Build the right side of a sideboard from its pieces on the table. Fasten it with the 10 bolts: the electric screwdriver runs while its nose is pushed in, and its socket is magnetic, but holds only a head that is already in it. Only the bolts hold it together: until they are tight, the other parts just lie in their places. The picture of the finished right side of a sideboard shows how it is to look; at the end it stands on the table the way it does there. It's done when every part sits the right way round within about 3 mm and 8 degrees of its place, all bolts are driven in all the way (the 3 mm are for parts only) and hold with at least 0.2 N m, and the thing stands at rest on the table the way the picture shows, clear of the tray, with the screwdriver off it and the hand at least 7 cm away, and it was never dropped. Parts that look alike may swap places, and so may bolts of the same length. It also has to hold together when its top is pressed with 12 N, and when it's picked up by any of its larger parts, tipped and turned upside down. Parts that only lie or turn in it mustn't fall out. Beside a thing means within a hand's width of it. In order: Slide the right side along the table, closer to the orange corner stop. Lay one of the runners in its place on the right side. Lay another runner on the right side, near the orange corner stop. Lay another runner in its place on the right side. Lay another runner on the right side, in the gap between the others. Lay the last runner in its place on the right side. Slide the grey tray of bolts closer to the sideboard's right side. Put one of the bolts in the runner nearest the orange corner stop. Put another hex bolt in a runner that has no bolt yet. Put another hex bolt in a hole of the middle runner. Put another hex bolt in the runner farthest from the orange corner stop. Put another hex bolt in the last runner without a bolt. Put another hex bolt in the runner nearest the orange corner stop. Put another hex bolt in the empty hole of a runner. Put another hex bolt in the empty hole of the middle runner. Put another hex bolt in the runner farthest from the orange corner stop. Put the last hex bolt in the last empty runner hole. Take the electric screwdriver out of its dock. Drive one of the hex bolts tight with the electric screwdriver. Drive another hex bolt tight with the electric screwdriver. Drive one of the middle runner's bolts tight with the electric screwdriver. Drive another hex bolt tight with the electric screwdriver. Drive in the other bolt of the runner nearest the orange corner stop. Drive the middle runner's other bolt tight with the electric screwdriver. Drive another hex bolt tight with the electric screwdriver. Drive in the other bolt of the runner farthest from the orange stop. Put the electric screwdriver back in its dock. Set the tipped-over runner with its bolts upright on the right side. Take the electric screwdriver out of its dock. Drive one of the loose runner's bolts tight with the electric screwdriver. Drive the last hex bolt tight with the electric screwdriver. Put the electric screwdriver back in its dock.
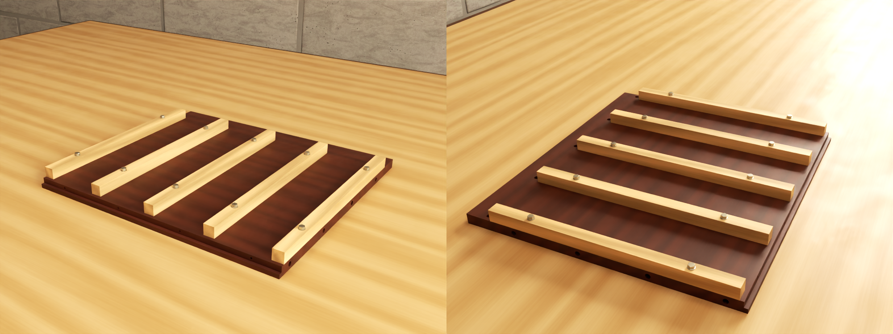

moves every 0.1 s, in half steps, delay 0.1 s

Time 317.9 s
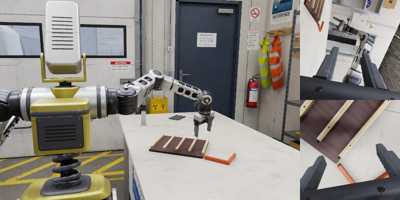C511 R577611574502596526583484553089e508533551 L393570552598500522500400500040e331606479

R538512482503536505505
R538512482503536505500
R538510482505536504500
R538510482505534504500
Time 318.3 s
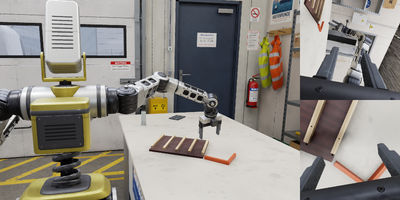C511 R586613570506596528595486527094e514535548 L393570552598500522500400500040e332606478

R538510482506534505506
R541512482506536505500e529508483
R541512482505536504500
R538510482505536504500
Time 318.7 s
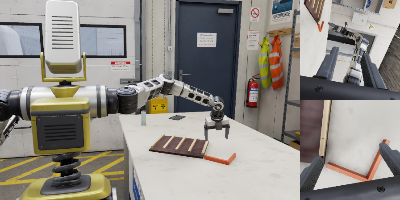C511 R595616566510595530599489500100e521538545 L393570552598500522500400500040e332606479

R538510482506536505505
R539510480506536505500
R539510480507534503500
R539510480507534503500
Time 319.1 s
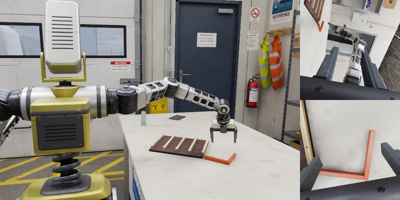C511 R603618561515594531596494472105e526542542 L393569552598500522500400500040e332606479

R539510480506534505505
R534510484505532504500
R529508487506526502500
R520506491504518501500
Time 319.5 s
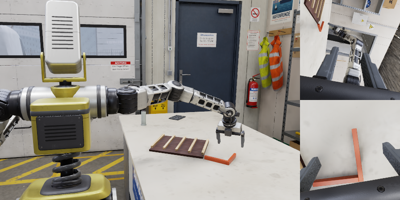C511 R611620558520593531586499449110e532545538 L393570552598500522500400500040e332606479

R513504493503510500500
hold
R500500500500502500500
hold
